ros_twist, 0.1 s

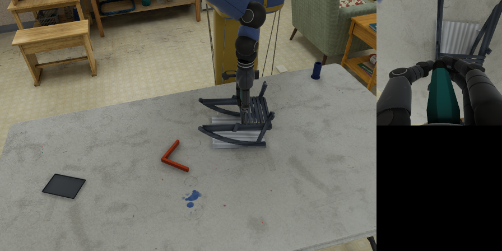R 902 -319 231, -2 2 -100, -97 23 2, 17, tips 0 -23 176, 15 16 177, -15 19 177. Base. Camera 1864 -687 1038, -74 11 -66, 20 98 -7

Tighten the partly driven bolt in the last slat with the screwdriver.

twist: {linear: {x: 0.000, y: 0.000, z: 0.000}, angular: {x: 0.00, y: 0.00, z: 0.00}}
gripper: {position: 0.003}
thumb: {thumb_x: 0.000, thumb_y: 0.000, thumb_z: 0.000}
index: {index_x: 0.000, index_y: 0.000, index_z: 0.000}
middle: {middle_x: 0.000, middle_y: 0.000, middle_z: 0.000}
cmd_vel: {linear: {x: 0.000, y: 0.000}, angular: {z: 0.00}}
